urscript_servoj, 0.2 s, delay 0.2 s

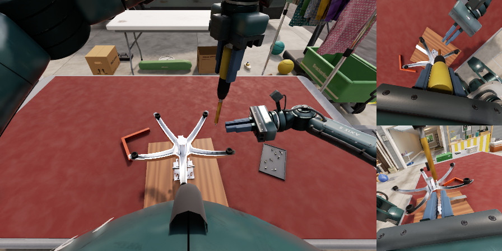R joints 47 55 -64 91 -30 56 -94, 456 -130 219, 1 98 -20, 100 -1 -2, 9. L joints 109 -6 -85 61 -75 103 6, 455 -85 407, -1 3 -100, -90 -44 0, 34. Torso joints 431. Base. Head 0 47. Camera 109 0 599, 68 0 -73, 0 -100 0
servoj([0.8192, 0.9643, -1.1165, 1.5814, -0.5299, 0.9852, -1.6379]) # right
rq_move(235) # right
servoj([1.9055, -0.1058, -1.4758, 1.0663, -1.3037, 1.8058, 0.1053]) # left
rq_move(175) # left
set_torso([0.431])
set_base([0.000, 0.000, 0.0000])
set_head([0.0009, 0.8215])

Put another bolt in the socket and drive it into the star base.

servoj([0.9463, 1.1163, -1.2040, 1.5667, -0.6974, 1.0829, -1.3446]) # right
rq_move(233) # right
servoj([1.9164, -0.0190, -1.4767, 1.2066, -1.2647, 1.7923, 0.4223]) # left
rq_move(255) # left
set_base([0.000, 0.000, 0.0001])
